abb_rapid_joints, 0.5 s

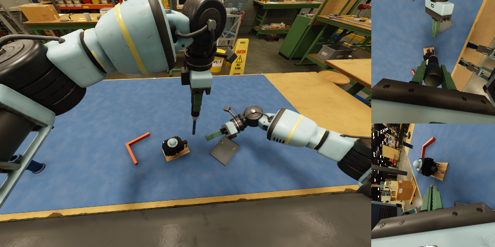R joints 81 48 -78 88 -47 56 -32, 483 -135 863, -13 87 -48, 63 -31 -72, 2. L joints 122 1 -81 77 -83 100 -12, 477 -61 1080, 0 -1 -100, -100 0 0, 35. Torso joints 436. Base. Head -4 50. Camera 175 -6 1342, 64 -5 -77, -7 -100 0
T_ROB_R: MoveAbsJ [80.7,48.4,-77.8,87.7,-47.1,56.4,-32.4], vmax, fine, tool0;
T_ROB_R: g_MoveTo 1.8;
T_ROB_L: MoveAbsJ [122.5,1.1,-81.1,77.5,-82.8,100.2,-12.1], vmax, fine, tool0;
T_ROB_L: g_MoveTo 34.6;
Set_torso [435.5];
Set_base [0.0,0.0,0.0];
Set_head [-4.1,49.9];

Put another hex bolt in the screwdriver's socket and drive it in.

T_ROB_R: MoveAbsJ [68.7,43.0,-63.7,83.5,-41.3,60.9,-74.7], vmax, fine, tool0;
T_ROB_R: g_MoveTo 0.0;
T_ROB_L: MoveAbsJ [122.5,1.1,-81.0,77.4,-82.7,100.2,-12.1], vmax, fine, tool0;
T_ROB_L: g_MoveTo 0.0;
Set_base [0.0,0.1,0.0];
